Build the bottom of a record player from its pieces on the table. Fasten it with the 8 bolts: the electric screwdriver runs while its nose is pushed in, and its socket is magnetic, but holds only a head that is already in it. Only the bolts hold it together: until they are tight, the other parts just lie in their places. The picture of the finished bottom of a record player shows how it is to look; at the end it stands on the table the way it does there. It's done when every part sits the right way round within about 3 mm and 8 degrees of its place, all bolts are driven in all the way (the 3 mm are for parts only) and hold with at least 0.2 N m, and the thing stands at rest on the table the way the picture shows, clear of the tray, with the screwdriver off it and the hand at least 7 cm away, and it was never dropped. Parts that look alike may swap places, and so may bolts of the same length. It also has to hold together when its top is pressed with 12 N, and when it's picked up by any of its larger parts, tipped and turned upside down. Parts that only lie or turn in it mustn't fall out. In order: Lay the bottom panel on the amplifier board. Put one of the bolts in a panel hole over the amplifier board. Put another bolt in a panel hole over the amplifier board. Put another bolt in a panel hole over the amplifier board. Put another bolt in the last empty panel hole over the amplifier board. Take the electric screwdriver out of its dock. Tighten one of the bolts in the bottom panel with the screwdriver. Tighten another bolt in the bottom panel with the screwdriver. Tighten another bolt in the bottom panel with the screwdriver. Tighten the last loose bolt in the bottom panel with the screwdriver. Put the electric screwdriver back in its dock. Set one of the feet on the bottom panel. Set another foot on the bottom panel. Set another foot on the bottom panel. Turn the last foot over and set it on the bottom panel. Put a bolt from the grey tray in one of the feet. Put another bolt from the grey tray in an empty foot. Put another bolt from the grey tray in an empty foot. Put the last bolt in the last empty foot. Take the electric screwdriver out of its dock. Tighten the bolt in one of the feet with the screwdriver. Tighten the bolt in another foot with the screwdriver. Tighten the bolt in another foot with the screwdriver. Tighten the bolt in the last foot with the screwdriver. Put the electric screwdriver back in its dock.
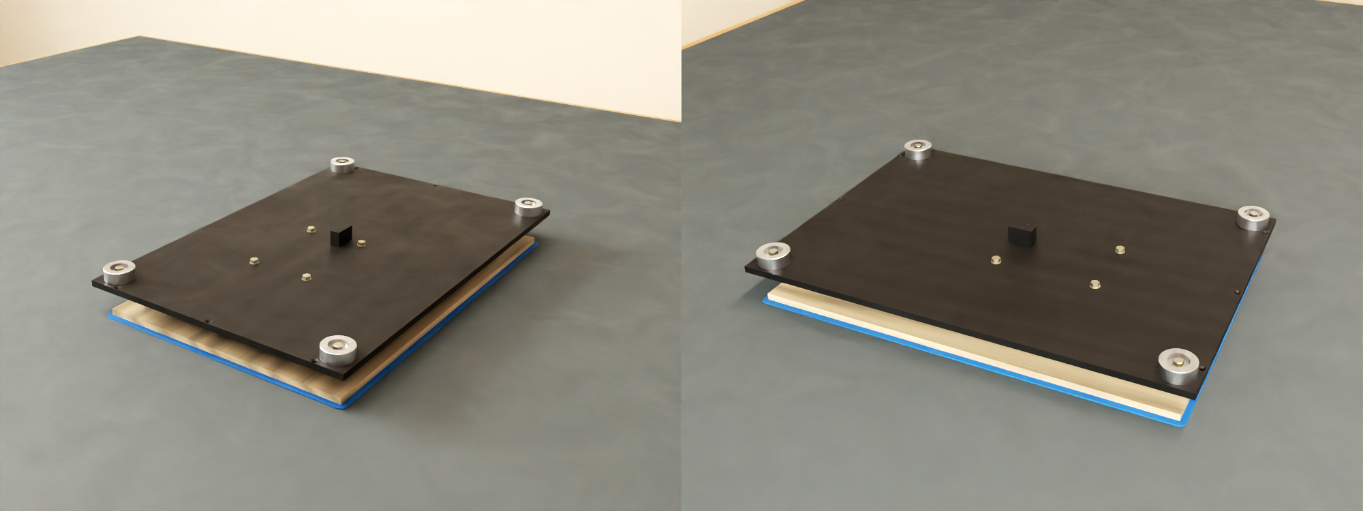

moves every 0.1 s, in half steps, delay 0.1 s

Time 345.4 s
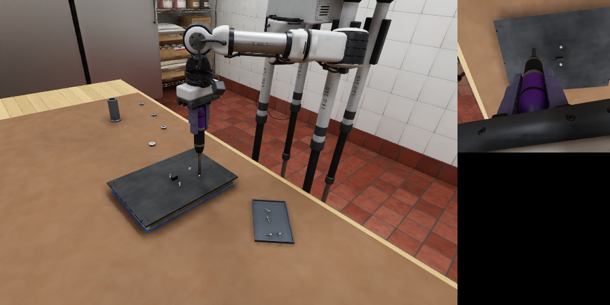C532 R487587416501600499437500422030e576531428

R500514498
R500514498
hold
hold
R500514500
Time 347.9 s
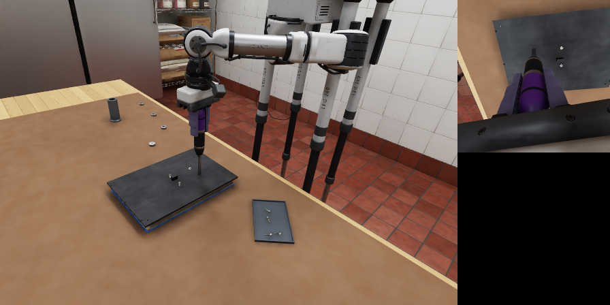C532 R487589416500600500437500422030e576532428

R502514500
hold
hold
hold
hold
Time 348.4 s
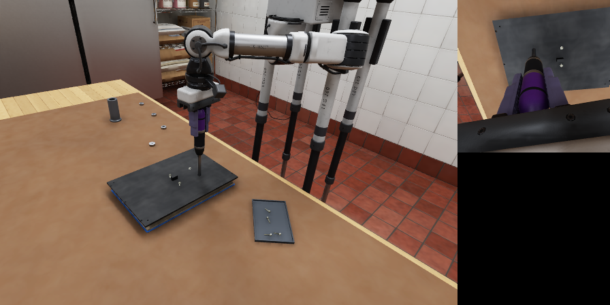C532 R487589416500600499437500422030e577532428

hold
R502514500
hold
hold
R500512498
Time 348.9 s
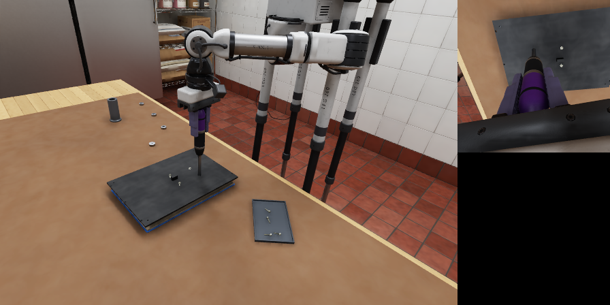C532 R487589416500600499437499422030e577532428

hold
R500514498
R502514498
hold
hold
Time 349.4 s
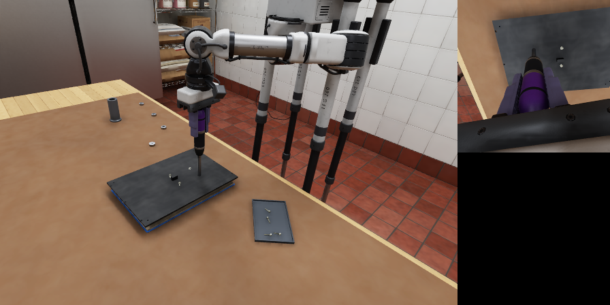C532 R487589416500600500437500422030e577532428

hold
hold
hold
R500514498
hold
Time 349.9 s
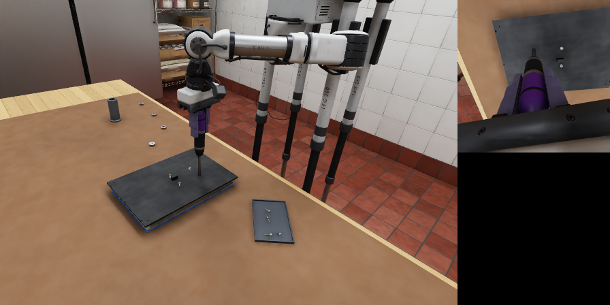C532 R487590416500600500437500422030e577532428

R500514500
R502514500
hold
hold
hold
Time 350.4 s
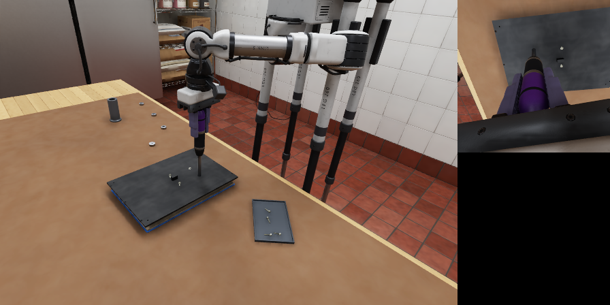C532 R487590416500600499437500422030e577532428

hold
R502514498500502498500
hold
hold
R502514500
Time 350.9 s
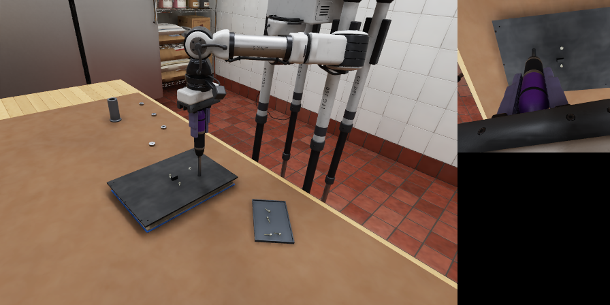C532 R487590416500600500437500422030e577532428

hold
hold
hold
hold
hold
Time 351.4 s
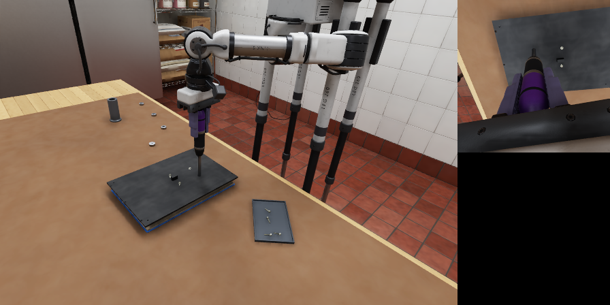C532 R487590416500600499437500422030e577532428

hold
hold
hold
hold
hold
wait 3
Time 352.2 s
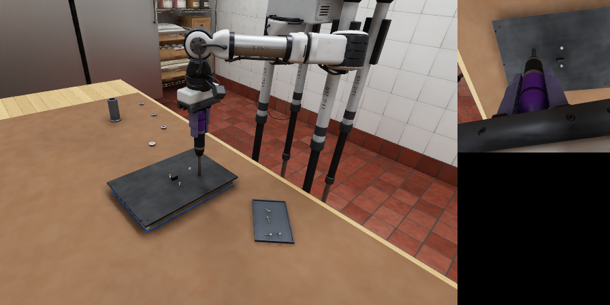C532 R487590416500600499437500422030e577532428

hold
hold
hold
hold
hold
hold
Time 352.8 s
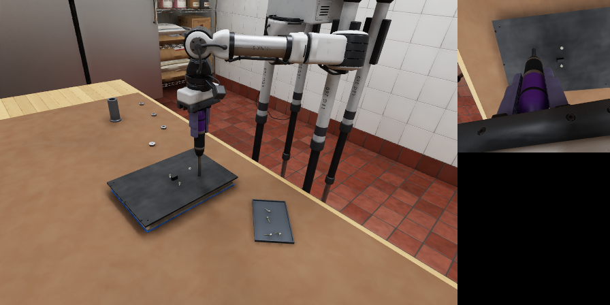C532 R487590416500600499437500422030e577532428

hold
hold
hold
hold
hold
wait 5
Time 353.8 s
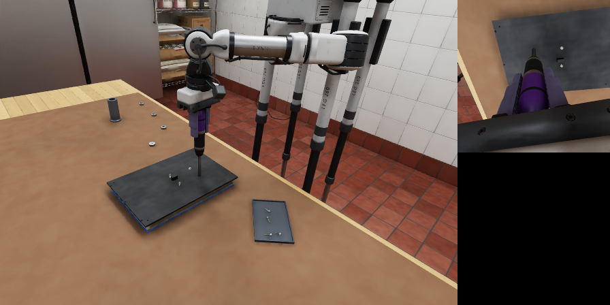C532 R487590416500600499437500422030e577532428

hold
hold
hold
hold
hold
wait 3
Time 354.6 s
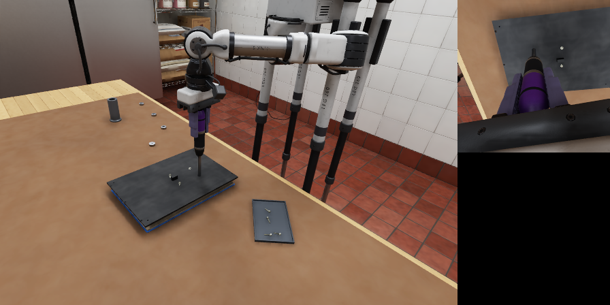C532 R487590416500600499437500422030e577532428

hold
hold
hold
hold
hold
hold
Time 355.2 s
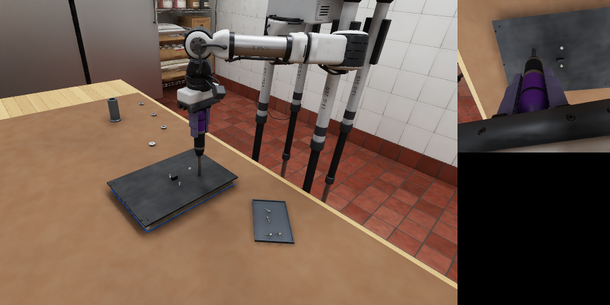C532 R487590416500600499437500422030e577532428

hold
hold
hold
hold
hold
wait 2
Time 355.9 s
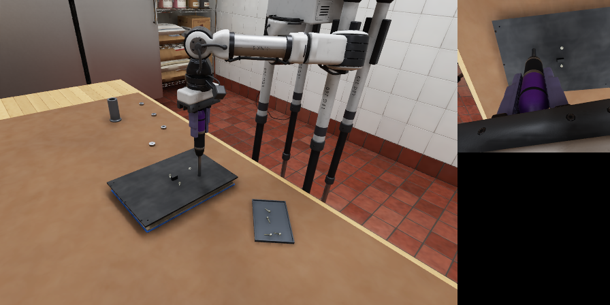C532 R487590416500600499437500422030e577532428

hold
R502510498
R502506498
R502498500
R502492500
R502490500
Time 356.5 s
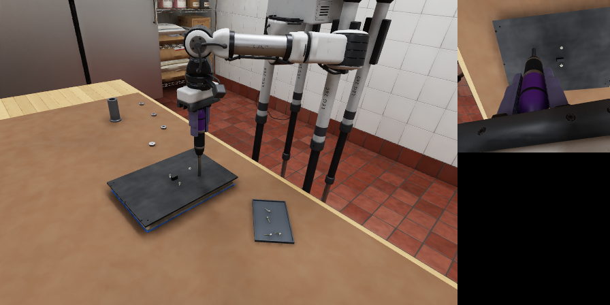C532 R487589416500600499437500422030e577532428

R502482498
R500466498
R496454498
R487460489500494500500
R476474476500486500500
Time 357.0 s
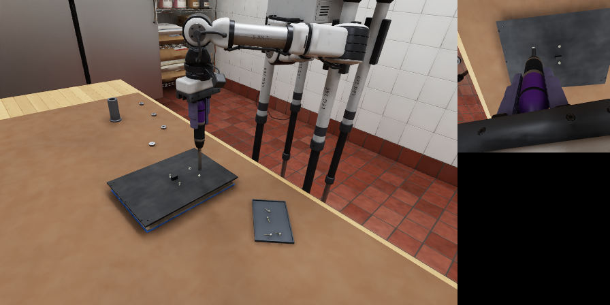C532 R487582415501600500437500422030e576529428

R463490461500480500500
R452498450500476500500
R456504454498476500500
R467510467498482500500
R482514480498490502500
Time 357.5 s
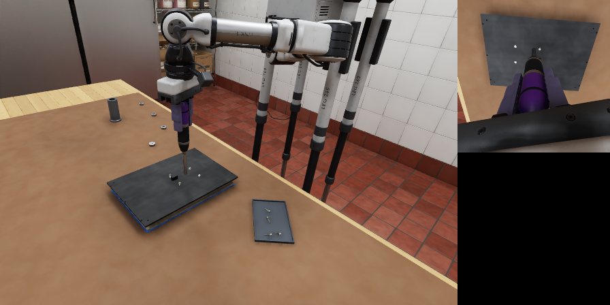C532 R477581405502600500453501412030e565527426

R491516491500496502500
R498512498
hold
hold
R500498500
hold
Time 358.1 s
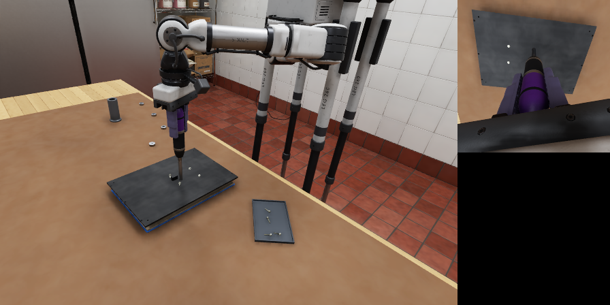C532 R475584403501600500456500410030e562529426

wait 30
R498500500500508500500
R496504502500516500500
R496512504500526500500
R496516506500530500500
R498512504500520500500
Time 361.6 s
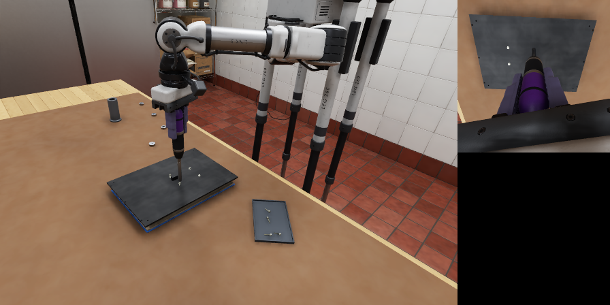C532 R475585403501600500446500416030e562530425

R498506502
hold
hold
R500498500
hold
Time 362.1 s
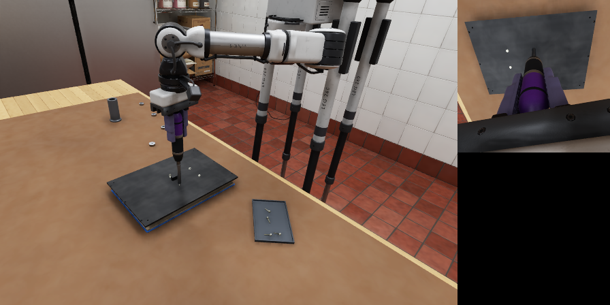C532 R474587404501600499439500421030e562531425

R500500498
hold
hold
hold
hold
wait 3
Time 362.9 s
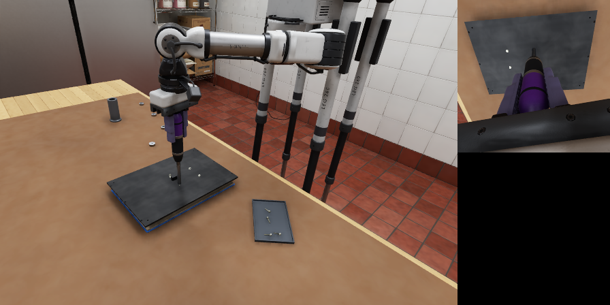C532 R474587404501600500439500421030e562532425

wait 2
R500502500
R502504498
R502508498
R502512500
R502514500
R502516500
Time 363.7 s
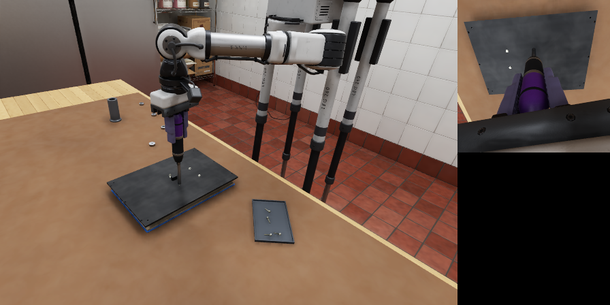C532 R474588404500600500439500421030e562532425

hold
hold
hold
hold
hold
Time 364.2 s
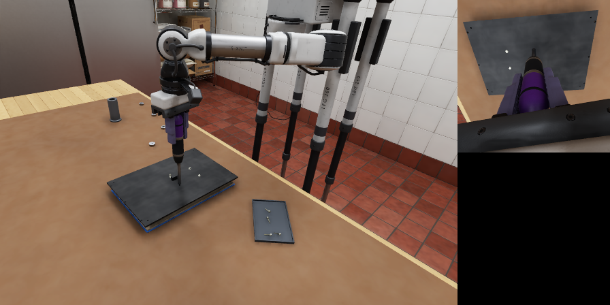C532 R474588404500600499439500421030e562532425

hold
R500512498
hold
R500512498
hold
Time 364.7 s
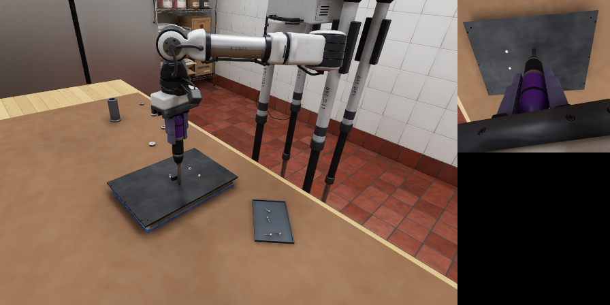C532 R474589404500600500439500421030e562533425

hold
R500514500
hold
hold
R502514498
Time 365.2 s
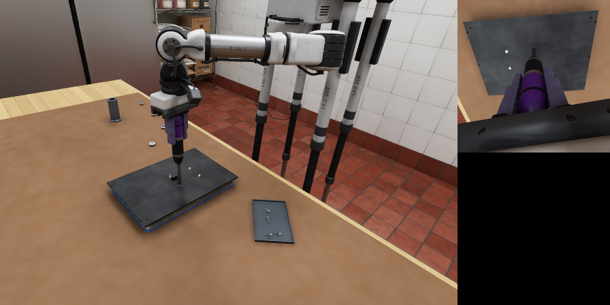C532 R474589404500600499439500421030e562533425

hold
R502514500
hold
hold
hold
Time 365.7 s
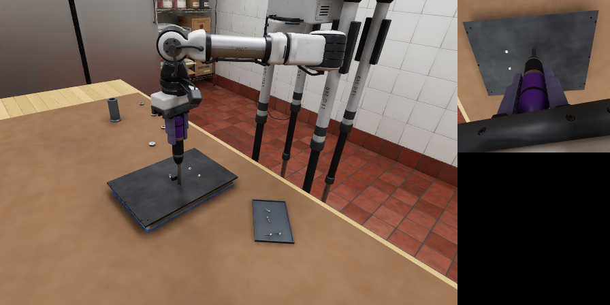C532 R474589404500600499439499421030e562533425

R500514500
hold
R502514500
hold
R502514498
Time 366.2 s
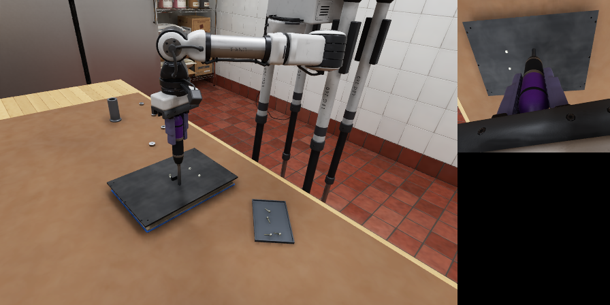C532 R474589404500600499439499421030e562533425

hold
hold
hold
R500512498
hold
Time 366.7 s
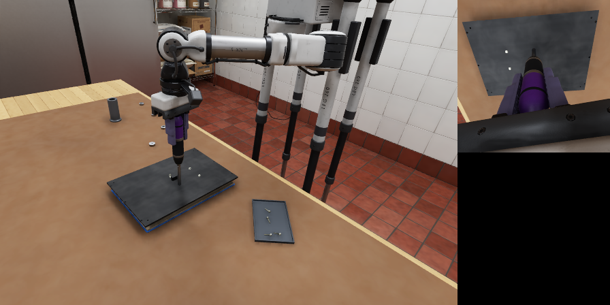C532 R474589404500600499439499421030e562533425

hold
hold
R502512500
hold
hold
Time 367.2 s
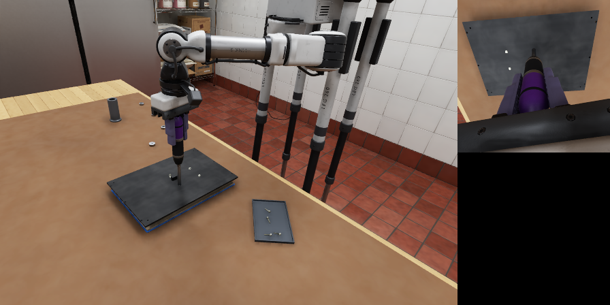C532 R474589404500600500439500421030e562533425

R500512500
hold
hold
hold
hold
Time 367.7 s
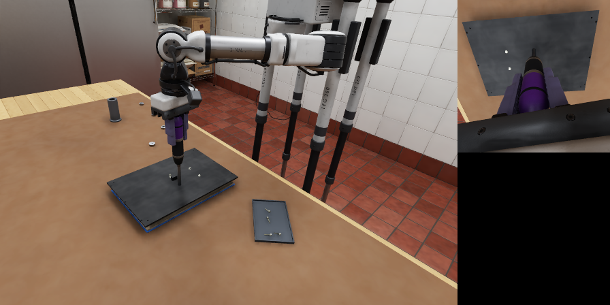C532 R474589404500600499439500421030e562533425

hold
hold
R500512498
R500512500
hold
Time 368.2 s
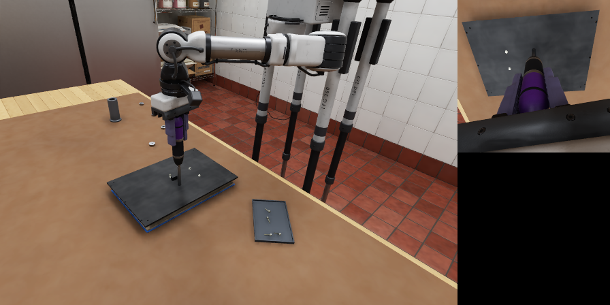C532 R474590404500600500439500421030e562533425

hold
hold
hold
R500512500
R502512498
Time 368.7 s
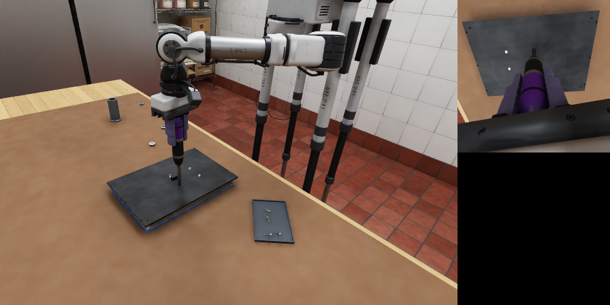C532 R474590404500600499440500420030e562533425

R502514498
hold
hold
hold
hold
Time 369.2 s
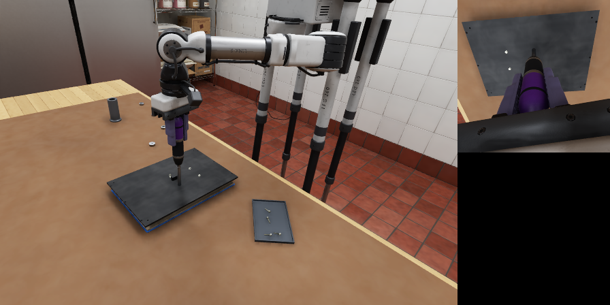C532 R474590404500600500439500421030e562533425

hold
hold
hold
hold
hold
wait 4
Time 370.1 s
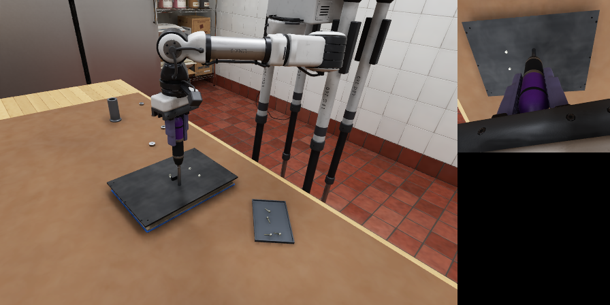C532 R474590404500600500439500421030e562533425

hold
hold
hold
hold
hold
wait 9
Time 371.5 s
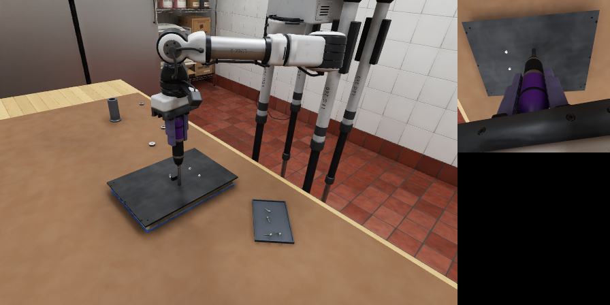C532 R474590404500600500439500421030e562533425

hold
hold
hold
hold
hold
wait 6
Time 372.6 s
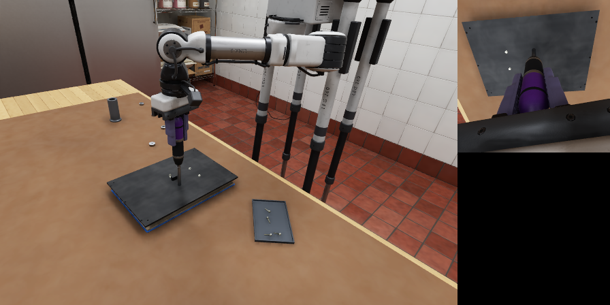C532 R474590404500600500439500421030e562533425

hold
hold
hold
hold
hold
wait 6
